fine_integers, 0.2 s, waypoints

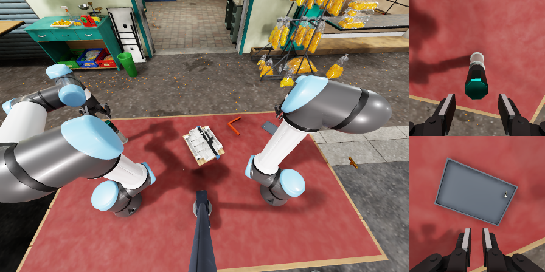R 542 -589 122, 0 1 -100, 50 87 1, 14. L 478 548 261, 1 -1 -100, -26 97 -1, 53. Camera -89 -5 852, 56 -4 -83, -6 -100 0
54202,-58868,12191,8139,30341,216,1407,47764,54795,26133,-4092,31023,-150,5348

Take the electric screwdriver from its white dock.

54246,-58826,12225,8150,30301,114,868,47814,54781,25825,-4097,30999,-56,5572
